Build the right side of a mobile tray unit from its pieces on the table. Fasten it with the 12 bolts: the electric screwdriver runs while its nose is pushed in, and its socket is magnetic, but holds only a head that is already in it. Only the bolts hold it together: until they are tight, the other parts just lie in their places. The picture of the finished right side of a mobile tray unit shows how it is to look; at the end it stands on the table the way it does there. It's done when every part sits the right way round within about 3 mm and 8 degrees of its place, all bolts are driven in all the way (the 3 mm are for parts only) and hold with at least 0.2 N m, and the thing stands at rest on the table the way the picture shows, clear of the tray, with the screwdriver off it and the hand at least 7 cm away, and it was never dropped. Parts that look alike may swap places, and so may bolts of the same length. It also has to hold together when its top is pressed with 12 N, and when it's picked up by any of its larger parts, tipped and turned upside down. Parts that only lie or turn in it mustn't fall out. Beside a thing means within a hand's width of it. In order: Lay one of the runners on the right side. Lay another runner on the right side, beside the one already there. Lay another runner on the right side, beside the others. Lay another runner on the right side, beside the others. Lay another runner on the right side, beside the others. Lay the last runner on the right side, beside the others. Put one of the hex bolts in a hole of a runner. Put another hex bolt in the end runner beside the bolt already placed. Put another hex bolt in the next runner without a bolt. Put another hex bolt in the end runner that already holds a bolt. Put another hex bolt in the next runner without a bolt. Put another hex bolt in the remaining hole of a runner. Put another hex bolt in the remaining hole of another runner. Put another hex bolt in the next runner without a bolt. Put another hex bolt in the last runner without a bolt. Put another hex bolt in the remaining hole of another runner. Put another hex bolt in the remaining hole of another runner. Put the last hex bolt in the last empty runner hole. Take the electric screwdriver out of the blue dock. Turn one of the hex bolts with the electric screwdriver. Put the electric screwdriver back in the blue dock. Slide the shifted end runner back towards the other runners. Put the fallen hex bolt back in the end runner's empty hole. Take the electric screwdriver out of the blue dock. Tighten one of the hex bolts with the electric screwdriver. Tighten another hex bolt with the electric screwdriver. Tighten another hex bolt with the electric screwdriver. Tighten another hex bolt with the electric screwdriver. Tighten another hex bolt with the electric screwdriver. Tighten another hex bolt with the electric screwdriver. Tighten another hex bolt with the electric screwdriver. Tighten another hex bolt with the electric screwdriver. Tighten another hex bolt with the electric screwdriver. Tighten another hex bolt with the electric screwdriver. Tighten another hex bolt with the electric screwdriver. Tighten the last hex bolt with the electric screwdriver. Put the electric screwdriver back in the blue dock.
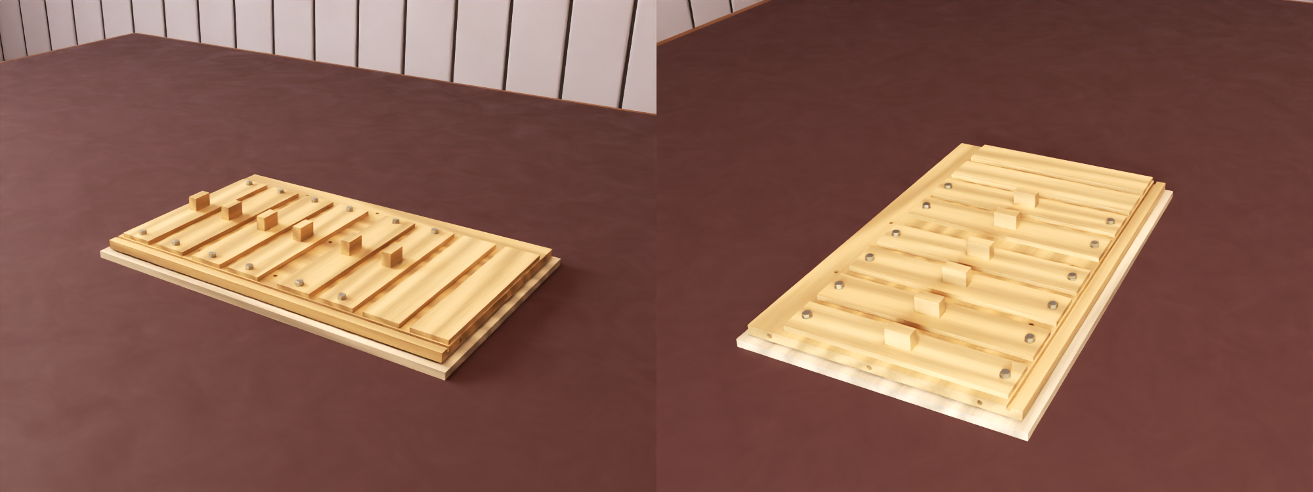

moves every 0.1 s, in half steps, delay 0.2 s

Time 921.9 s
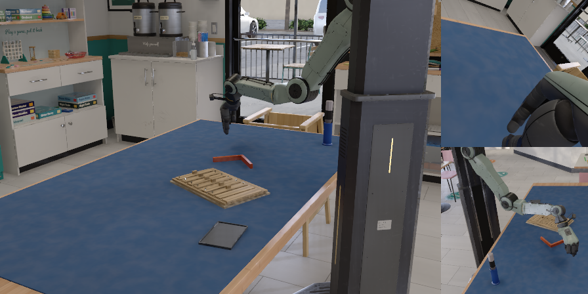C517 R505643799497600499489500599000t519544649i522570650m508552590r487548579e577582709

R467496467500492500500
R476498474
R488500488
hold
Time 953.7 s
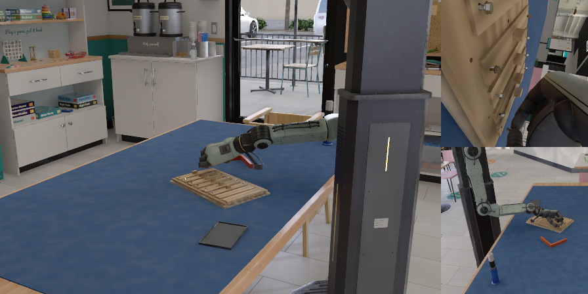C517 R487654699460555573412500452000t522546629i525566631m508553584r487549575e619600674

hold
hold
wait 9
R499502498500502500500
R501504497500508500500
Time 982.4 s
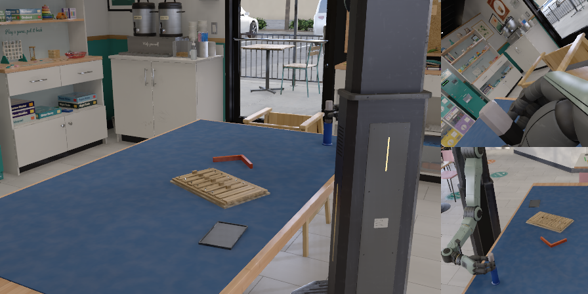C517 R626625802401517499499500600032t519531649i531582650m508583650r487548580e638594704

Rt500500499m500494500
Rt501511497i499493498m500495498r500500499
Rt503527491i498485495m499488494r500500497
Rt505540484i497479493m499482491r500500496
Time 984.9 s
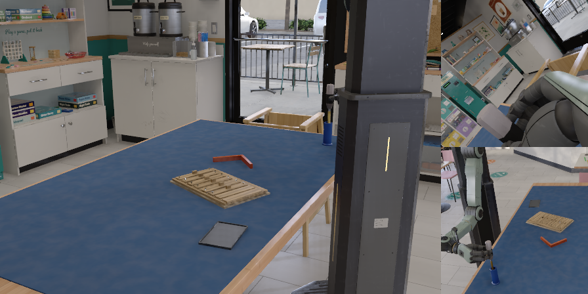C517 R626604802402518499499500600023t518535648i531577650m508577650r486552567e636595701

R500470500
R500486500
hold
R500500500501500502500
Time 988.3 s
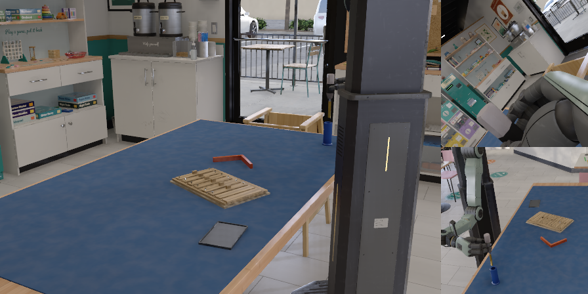C517 R626595803401517499499500600023t519535648i531577650m509577649r486552567e636595701

R459504471500490500500
R444506458500486500500
R434506450500484500500t507540483
R424508443501482502500
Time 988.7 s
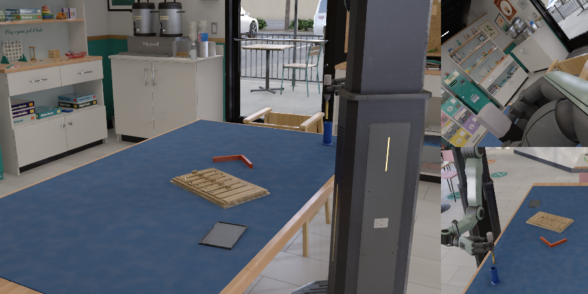C517 R621596799402517494494500600023t519535648i531577650m509577649r486552567e634596699

R421510440501480502500
R420510439500480500500
R422510440500480500500
R423510441501480502500
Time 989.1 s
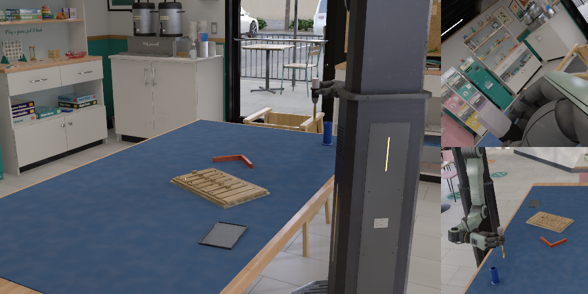C517 R604598787403517481481500598023t519535648i531577650m509577649r486552567e627599691

R421510442501480502500
R419512441498480501500m498482492
R421514440498482501500
R422514440500482500500
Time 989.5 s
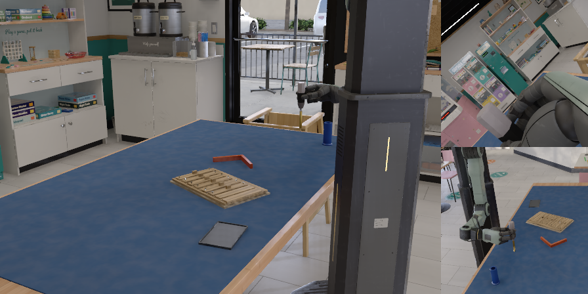C517 R586600773407517467466499594023t519535648i531577650m509577649r486552567e622600682

R421512442500480500500
R421512442500480500500
R419510441501482502500
R419508441501482502500
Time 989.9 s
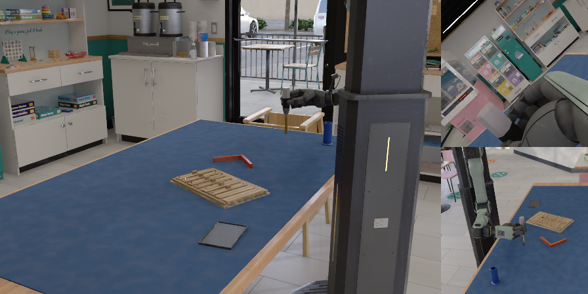C517 R568603760413516453452500588023t519535648i531577650m507577649r486552567e619600675

R419510441500482500500
R420512443500482500500t506539483
R418512444500482500500
R418510444498482501500
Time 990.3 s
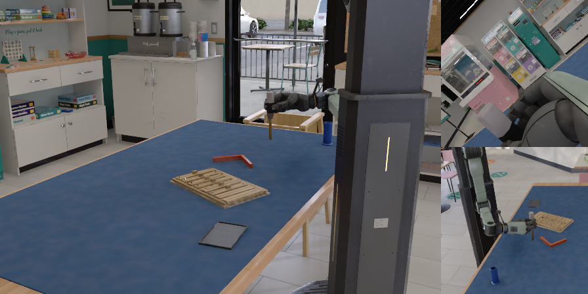C517 R550605746421516441440499580023t519535648i531577650m507577649r486552567e619600670

R419510441498482501500
R421512440500482500500
R421512442500482500500
R420510443500484500500
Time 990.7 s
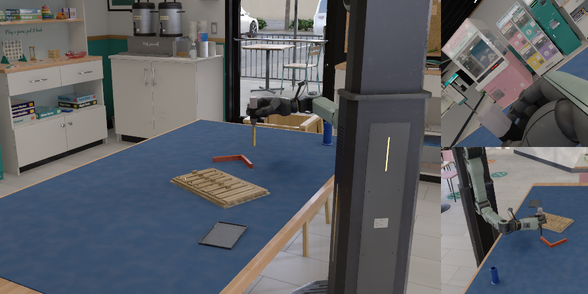C517 R532608733431515429428500570023t519536648i531577650m507577649r486552567e620600671

R419510441500484500500
R418510440500482500500
R419510441501482502500
R421512447500482500500
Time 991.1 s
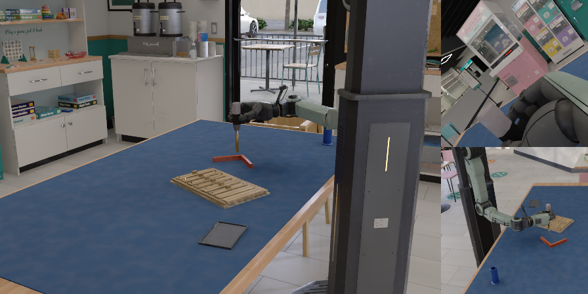C517 R514611720442515420419500559022t519536648i531577650m507577649r486552567e618600675

R426514451500484500500t505539484
R434514459502488499500
R449514467502492499500
R467514478500494500500
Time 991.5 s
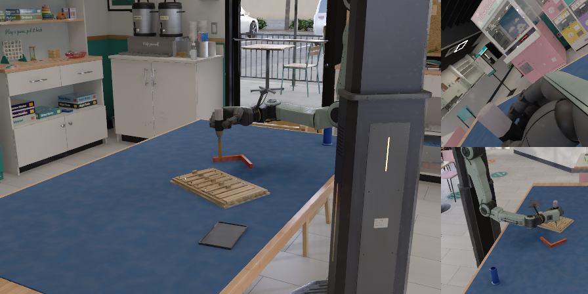C517 R497614707455515412411499546022t519536648i531577650m507577649r486552567e610599683

R484512490
R493506499
R498502501502500499500
R500500500
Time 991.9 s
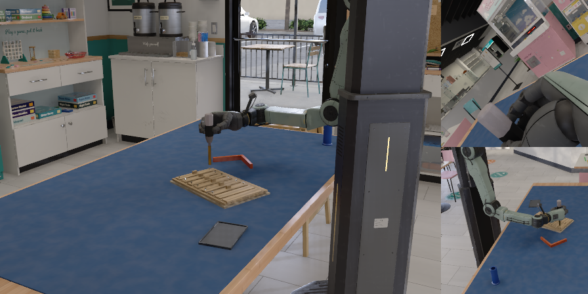C517 R489617702459515410409499541022t519536648i531577650m507577649r486552567e605599686

hold
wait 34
Rt505538484
hold
hold
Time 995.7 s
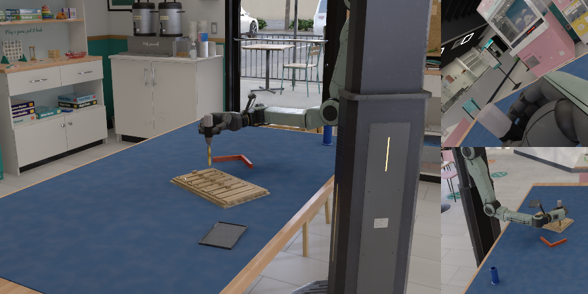C517 R488618702459516410409499541022t519536648i531577650m507577649r486552567e604598686

hold
hold
hold
hold
hold
hold
hold
hold
hold
hold
Ri497479492
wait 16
Rt506539483
R499504498
R498508496
R499506498
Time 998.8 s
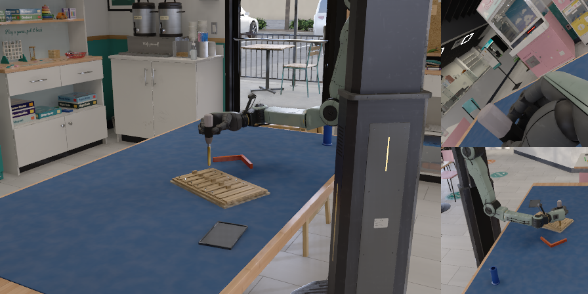C517 R488618702459516410409499541022t518536648i530577650m507577649r486552567e604598686

R500502500
hold
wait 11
R503502501
R503506501
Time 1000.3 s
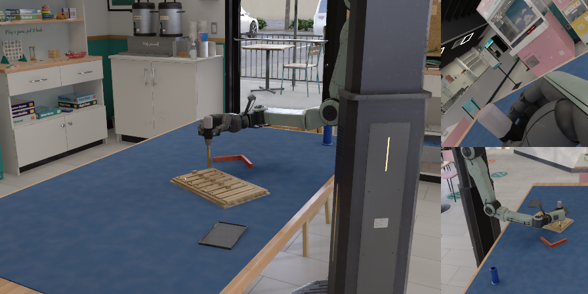C517 R488619701459516410409499541022t518536648i530577650m507577649r486552567e604598686

R502506499i498479493
R500504500
hold
hold
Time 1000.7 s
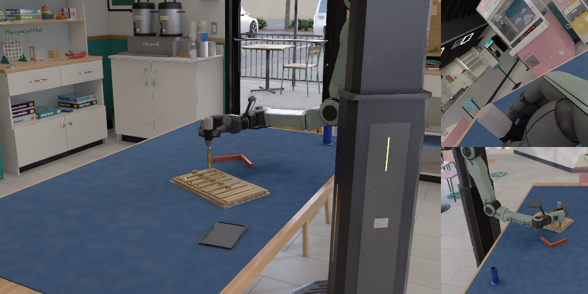C517 R488620701459515410409499541022t518536648i530577650m507577649r486552567e604598686

hold
hold
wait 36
R500502500
R500504500
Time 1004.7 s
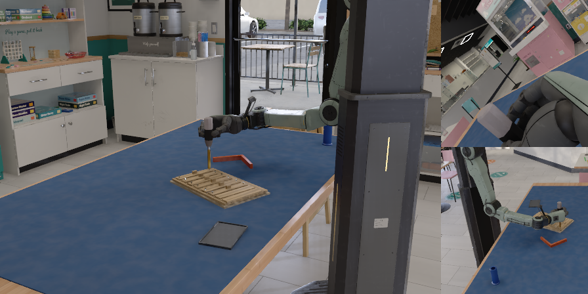C517 R488620702459516410409499541022t519536648i531577650m507577649r486552567e604598686

R500506500
R500508500
hold
R500506500
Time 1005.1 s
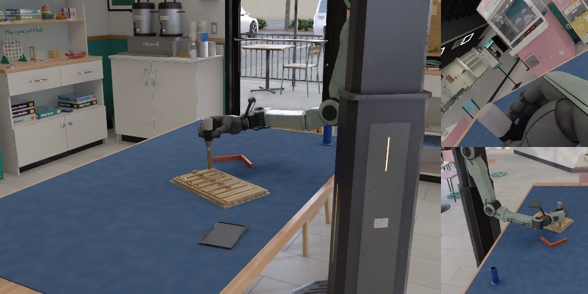C517 R488621702459515410409499541022t519536648i531577650m507577649r486552567e604598687

R500508500
hold
R502506499
R502508499
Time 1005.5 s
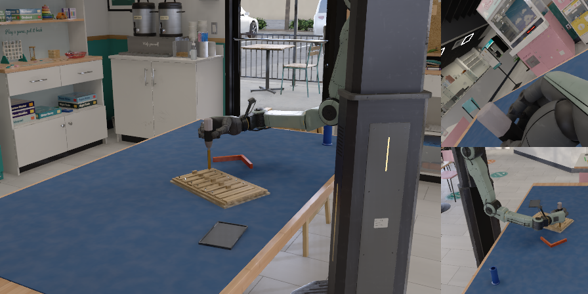C517 R488622702459515410409499541022t520536648i531577650m508577649r486552567e603598687

Rt504539484
R500508500
hold
hold
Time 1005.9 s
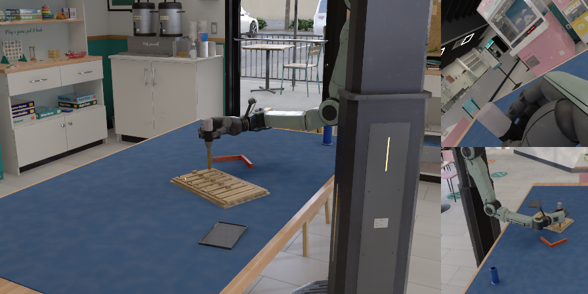C517 R488622702459515410409499541022t520536648i531577650m508577649r486552567e604598687

R500508500
hold
hold
R501508497
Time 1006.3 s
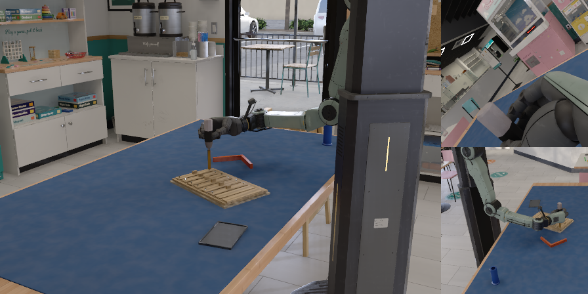C517 R488622702459515410409499541022t520536648i531577650m508577649r486552567e603598687

hold
R500508500
R500510500t503539484
hold
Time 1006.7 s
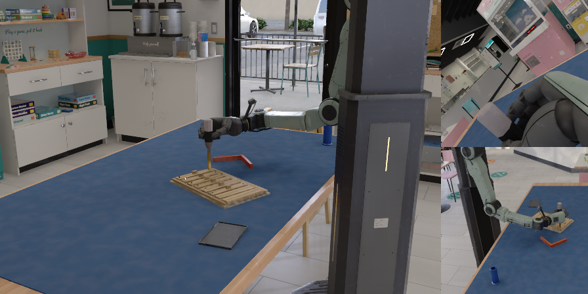C517 R488622702459515410409499541022t520536648i531577650m508577649r486552567e603598687

Rt503539483
hold
hold
hold
